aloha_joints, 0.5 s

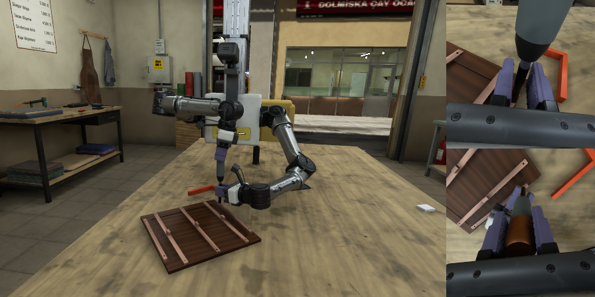R joints 103 7 -95 79 97 -99 -29, 547 15 971, 3 -20 -98, -99 -16 0, 30. L joints 57 20 -60 65 137 -82 92, 547 18 835, -47 -87 -14, -88 47 0, 20. Torso joints 201. Base. Camera 1449 161 1235, -96 -14 -25, -15 99 2
[0.990, 0.357, -1.047, 1.134, 2.389, -1.439, 1.602, 0.22, 1.793, 0.118, -1.662, 1.371, 1.699, -1.731, -0.502, 0.32, 0.201, 0.000, 0.000, 0.000]

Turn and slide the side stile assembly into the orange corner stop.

[0.990, 0.357, -1.047, 1.134, 2.389, -1.439, 1.602, 0.00, 1.792, 0.118, -1.663, 1.373, 1.697, -1.730, -0.501, 0.00, 0.201, 0.000, 0.000, 0.000]
